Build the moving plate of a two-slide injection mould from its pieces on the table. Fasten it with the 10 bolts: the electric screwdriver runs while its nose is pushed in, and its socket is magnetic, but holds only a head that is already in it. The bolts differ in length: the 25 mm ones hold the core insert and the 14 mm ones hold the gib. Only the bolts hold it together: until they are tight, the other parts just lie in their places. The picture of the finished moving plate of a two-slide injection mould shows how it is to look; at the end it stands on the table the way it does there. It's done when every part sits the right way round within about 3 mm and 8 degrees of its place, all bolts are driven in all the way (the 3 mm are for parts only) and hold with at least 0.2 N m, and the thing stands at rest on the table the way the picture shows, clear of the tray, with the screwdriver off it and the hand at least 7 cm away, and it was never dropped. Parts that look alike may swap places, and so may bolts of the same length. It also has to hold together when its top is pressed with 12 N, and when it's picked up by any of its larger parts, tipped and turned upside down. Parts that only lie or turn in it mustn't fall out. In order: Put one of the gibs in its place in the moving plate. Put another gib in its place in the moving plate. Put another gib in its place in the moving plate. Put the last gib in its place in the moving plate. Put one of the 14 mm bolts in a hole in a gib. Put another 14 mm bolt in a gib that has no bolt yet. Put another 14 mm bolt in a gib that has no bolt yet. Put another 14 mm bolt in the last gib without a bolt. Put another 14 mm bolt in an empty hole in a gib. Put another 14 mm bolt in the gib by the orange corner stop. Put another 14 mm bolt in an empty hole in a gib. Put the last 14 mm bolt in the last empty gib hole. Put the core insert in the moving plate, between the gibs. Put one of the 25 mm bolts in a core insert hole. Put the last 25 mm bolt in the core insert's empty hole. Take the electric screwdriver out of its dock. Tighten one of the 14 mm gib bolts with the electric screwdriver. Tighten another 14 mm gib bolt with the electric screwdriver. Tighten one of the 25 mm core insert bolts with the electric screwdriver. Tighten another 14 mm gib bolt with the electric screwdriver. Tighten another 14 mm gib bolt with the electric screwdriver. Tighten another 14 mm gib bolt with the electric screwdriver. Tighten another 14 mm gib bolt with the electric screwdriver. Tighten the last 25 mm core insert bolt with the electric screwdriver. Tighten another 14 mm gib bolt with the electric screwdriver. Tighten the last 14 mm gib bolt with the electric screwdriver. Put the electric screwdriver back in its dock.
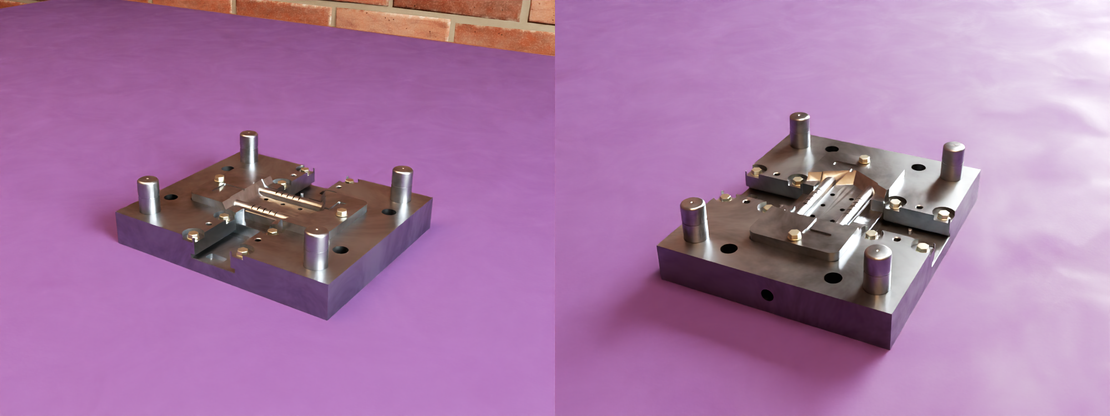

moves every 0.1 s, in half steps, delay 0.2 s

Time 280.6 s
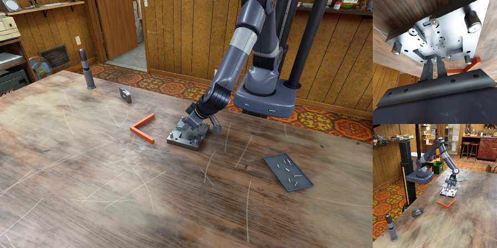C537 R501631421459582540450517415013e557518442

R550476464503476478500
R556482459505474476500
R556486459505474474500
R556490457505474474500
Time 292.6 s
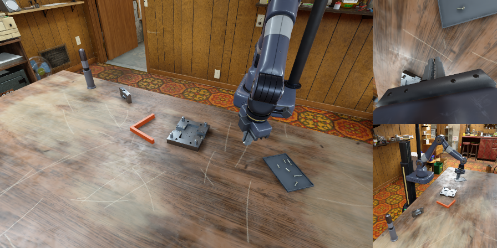C537 R552621387499598520527520406006e575514438

R462500538493528520500
R460502538493528520500
R458502538493528520500
R458504538493530520500
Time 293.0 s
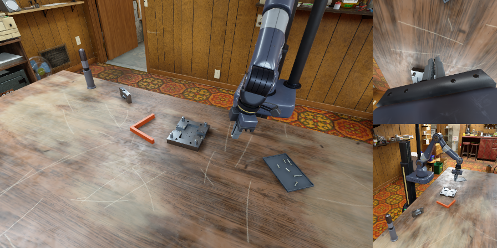C537 R543621395487598515503516401006e575509445

R458504538493530520500
R458506536493528520500
R458506536493528522500
R458508536493528522500
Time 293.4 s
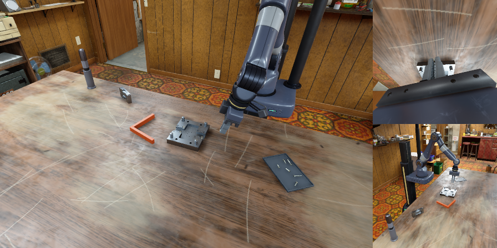C537 R534622403476596514479509403006e574507449

R460512534493528520500
R463518532493526518500
R469522527495520514500
R479524521496514510500
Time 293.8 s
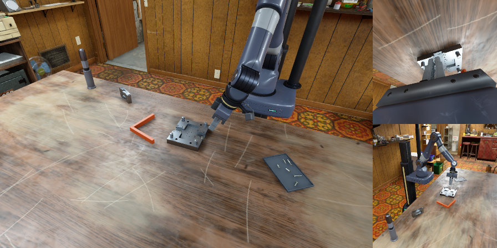C537 R524625410464592515458499409006e572507450

R486522511498508506500
R494514504498504504500
R498508504
hold
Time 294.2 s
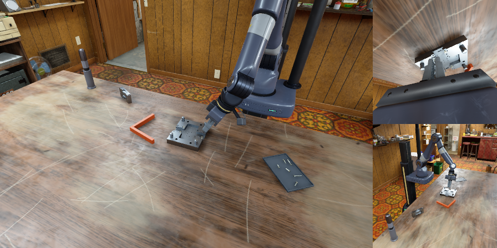C537 R520630413460590516450493414006e569509448

hold
hold
hold
R500500500
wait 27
R502502500500500498500
R502506500
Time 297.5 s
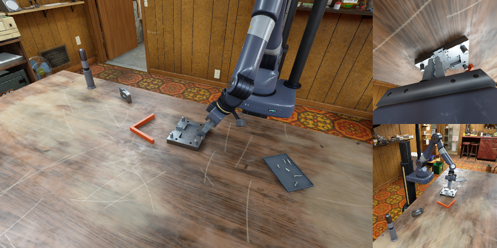C537 R520631413459590516450493414006e568509447

R502506502
R502506502
hold
R498502502
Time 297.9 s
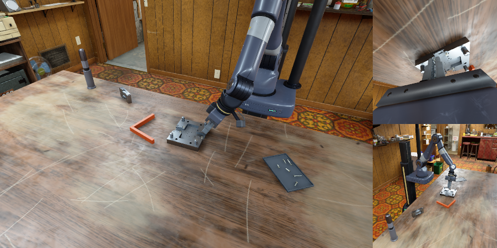C537 R521632413460590516450493414006e568510447

hold
R498502502500502502500
R498502502502502508500
R500500502507500516500
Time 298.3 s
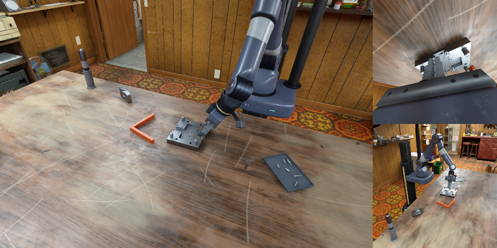C537 R520632413460590516450493414006e568510446

R500502502509500522500
R502502502509500526500
R502504502511500528500
R500504502511500526500
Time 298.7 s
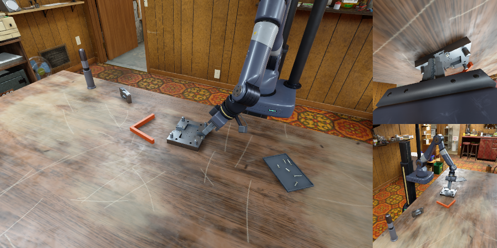C537 R521633413449583521450491414006e569512443

R500502502511500526500
R500500502507500522500
hold
R500500502
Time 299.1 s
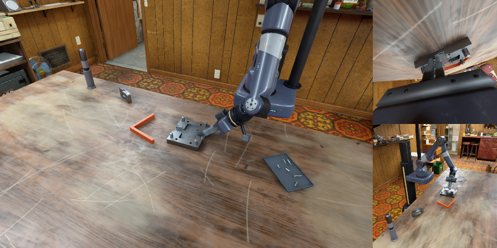C537 R521634413433570527453488413006e573517435

R500500502500500500500
hold
hold
hold
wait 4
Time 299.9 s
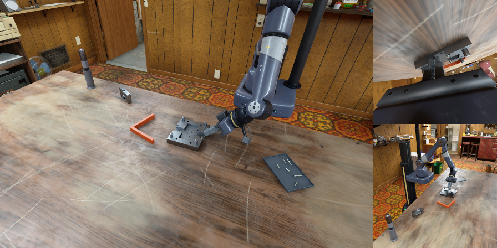C537 R521634413431568527453487413006e574519433

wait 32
R498500502500500500514
R498500502500500500507
R500500502
hold
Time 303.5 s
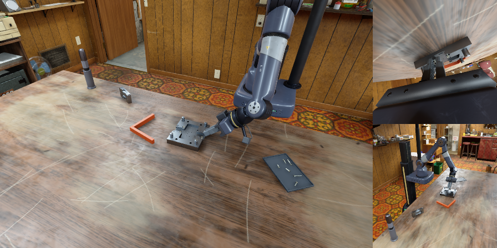C537 R521634413431568527453487413012e574519433

hold
hold
R498498502
R498494500
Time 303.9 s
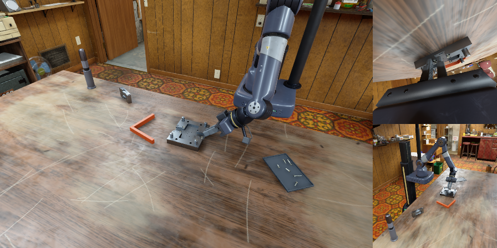C537 R521634413431567527453487413013e574519433

R500488500
R504478500498500498500
R512470495496500494500
R522466489489502488500
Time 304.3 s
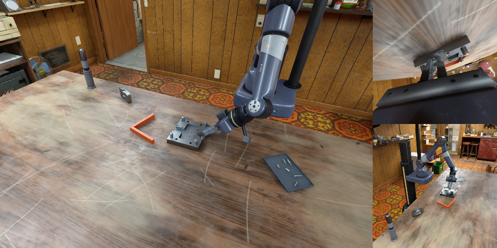C537 R521632413432568527453487413013e574518434

R531470485485504483500
R541476482481506477500
R549480478479506475500
R551482478477506473500
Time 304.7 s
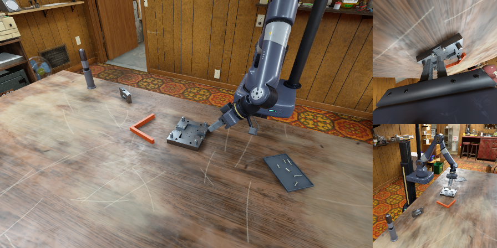C537 R527625410440576522450485415013e577511441

R551486478477508471500
R549490478477508473500
R549492476477506473500
R549492476477506473500
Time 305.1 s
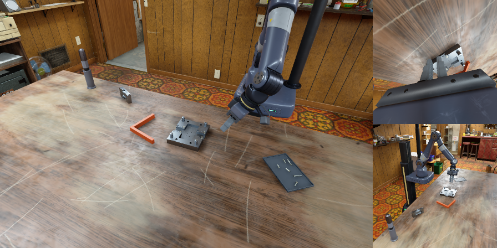C537 R538622405458590511442482421013e580505449

R549492476477506471500
R551496476477506471500
R551498476475508473500
R549500478477508473500
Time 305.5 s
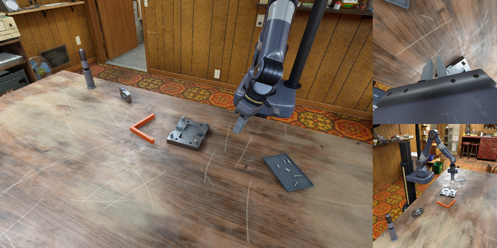C537 R549621399477597496434482427013e581502455

R549502478477506473500
R549504478477506473500
R547506478477506473500
R547506478479506473500
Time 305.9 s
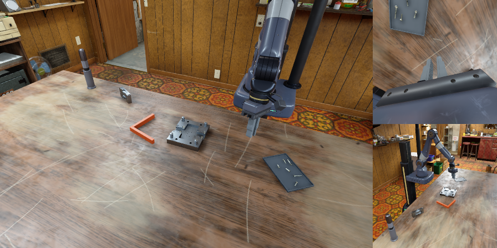C537 R560621394496598480427483434013e581500459

R545508480481504475500
R541508482481504479500
R537508484481504481500
R535508484483504481500
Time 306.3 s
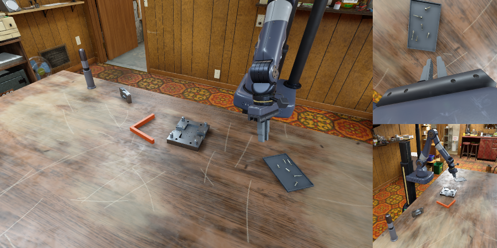C537 R570623389513593465422488439013e581500458

R533508484485504481500
R533508484485504481500
R533510486485504481500
R533512486483504483500
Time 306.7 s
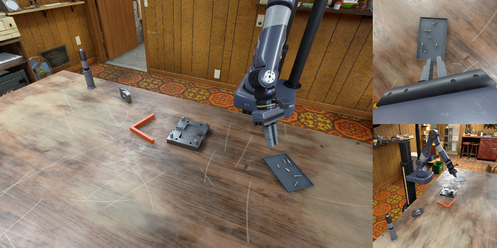C537 R578625386524585453418492443013e579502455

R533514484483504483500
R531518487485504483500
R525520487485504485500
R520522489489504488500
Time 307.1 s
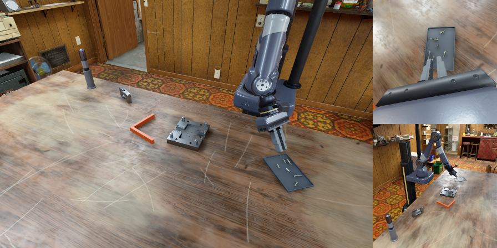C537 R586628382533575443416497446013e578506449

R514522493494502492500
R506516496
R502510500498500498500
hold
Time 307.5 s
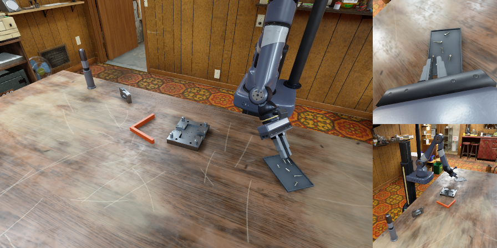C537 R589633380538569438414500448013e576511441

hold
hold
R498500500
hold
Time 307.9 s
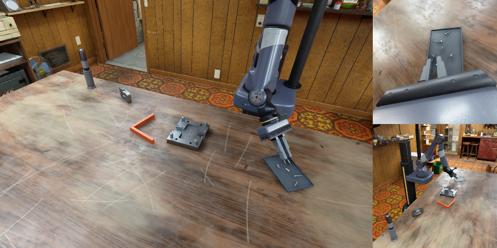C537 R590634380538568437414500448013e575513440

hold
R500498502
hold
hold
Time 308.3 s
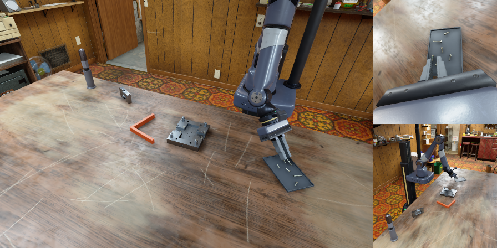C537 R589634380538568438414500448013e575513440

hold
hold
hold
hold
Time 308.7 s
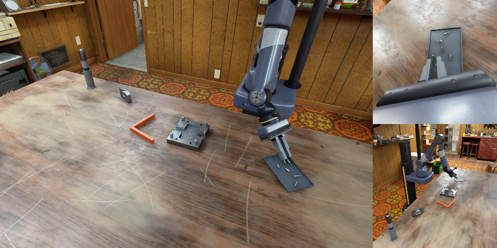C537 R590634380538568438414500448013e575513440

hold
hold
hold
hold
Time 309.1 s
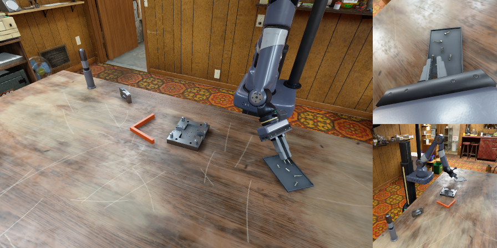C537 R590634380538568438414500448013e575513440

hold
hold
hold
hold
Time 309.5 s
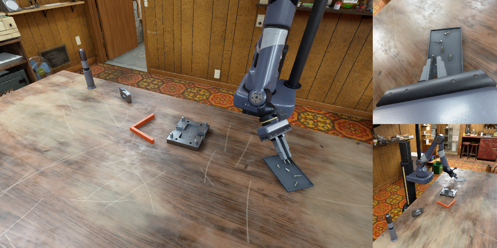C537 R590634380538568438414500448013e575513440

hold
hold
hold
hold
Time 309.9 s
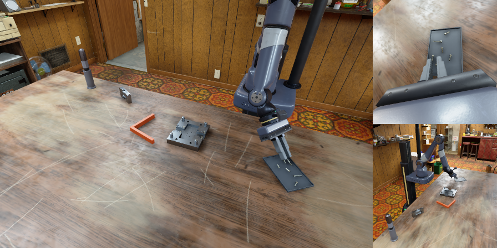C537 R590634380538568438414500448013e575513440

hold
R500504502
R498510502
R498512500
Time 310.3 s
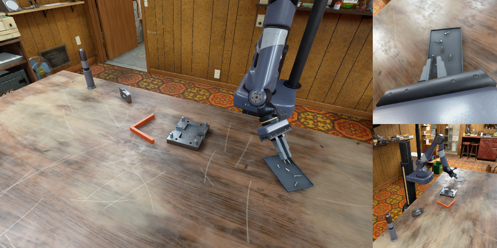C537 R590634380538568438414500448013e575513440

R498510500
hold
hold
hold
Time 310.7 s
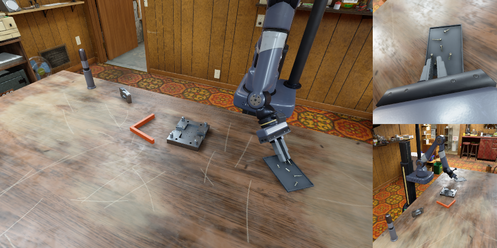C537 R589636380538568438414500448013e574515438

R500500502500500500487
hold
hold
R500498500
hold
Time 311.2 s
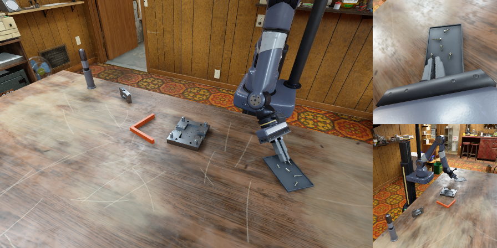C537 R589636380538568438414500448006e574515437

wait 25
R500498502
R500494502
R498486504
R494478506502502502500
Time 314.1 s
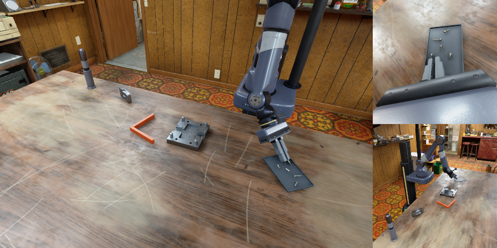C537 R589636380538568438414500448006e574515437

R488472509504502502500
R479468513510502502500
R467468516514504501500
R459472520516506503500
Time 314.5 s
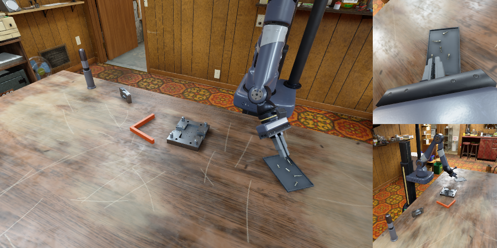C537 R588631381537570439414501449006e575511442

R455476522518506505500
R451480522520506505500
R449482524520506503500
R445484529522508503500
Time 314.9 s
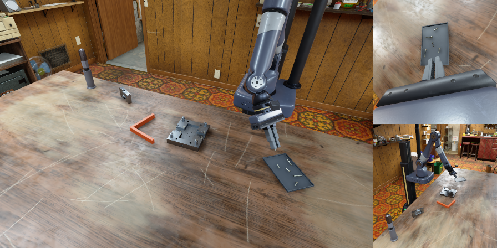C537 R578625385532579447412505453006e575505451

R439484531524508505500
R431486533526508507500
R428490535528508507500
R426490537530510507500
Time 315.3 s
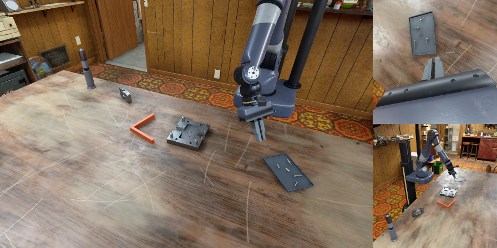C537 R566622391527587460409509459006e574502457

R424492538532512507500
R420496540534512506500
R420500540534510506500
R418504540534510508500
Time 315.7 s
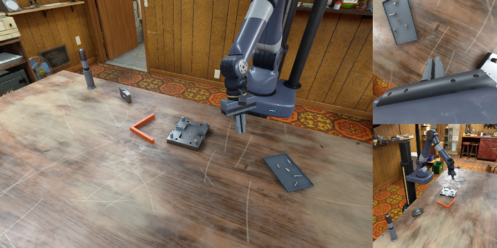C537 R549620399520596479406513469006e571502459

R418508540534510508500
R418514542534510506500
R422518542534510506500
R432524537530510507500
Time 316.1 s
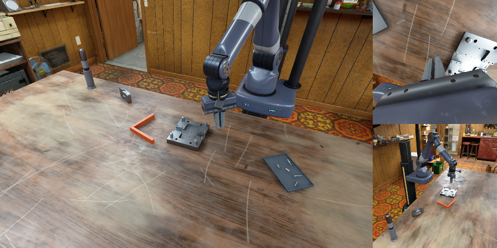C537 R530621407513599502403514480006e564506456

R445528531524508505500
R463530524516504503500
R479526515508502502500
R490516508
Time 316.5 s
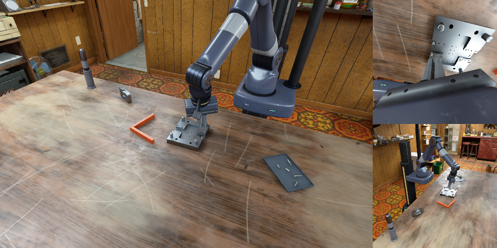C537 R516626414510597522401513490006e554514450

R498510504502500500500
hold
hold
hold
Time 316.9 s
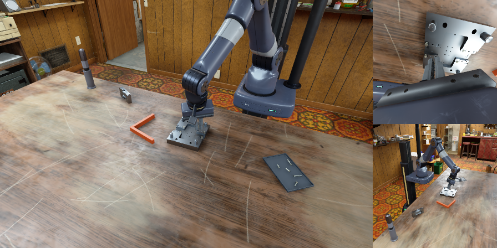C537 R514630416510596525401512491006e551517448

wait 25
R500502500
R502506502498500500500
R502508502
R502506502
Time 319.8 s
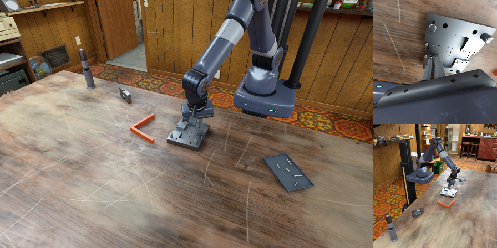C537 R514630415510596525401512491006e551518448

R500506500
R500504500
R502504502
hold
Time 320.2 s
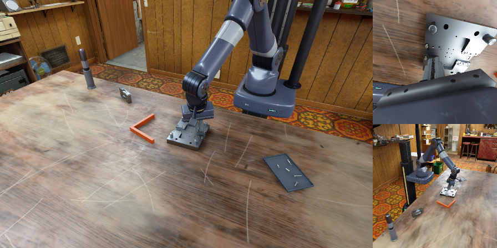C537 R514632415510597524401512491006e551518447

R502502504504498500500
R500502504508500498500
R500502502516500493500
R500502500522500491500
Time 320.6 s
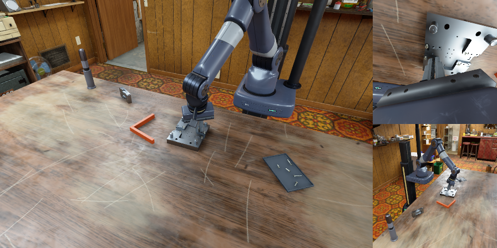C537 R514632416510596526401513490006e551519447

R500502500526500489500
R500502500528500489500
R500502500528500489500
R500504500526500489500
